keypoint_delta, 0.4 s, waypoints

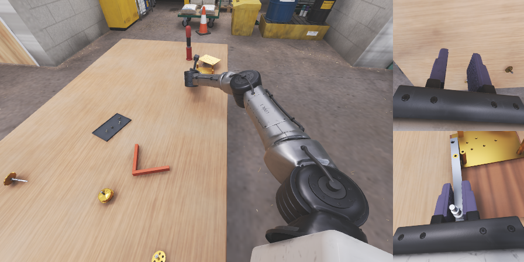R -16 493 849, 5 44 90, 100 0 -6, 14. L -368 333 -177, 0 100 0, 40 0 92, 32. Base. Head -65 50. Camera 537, 0 76 65, 100 0 0

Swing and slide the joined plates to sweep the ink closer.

R488499474511502498483502500 L499500499501500499501499499 B500500500
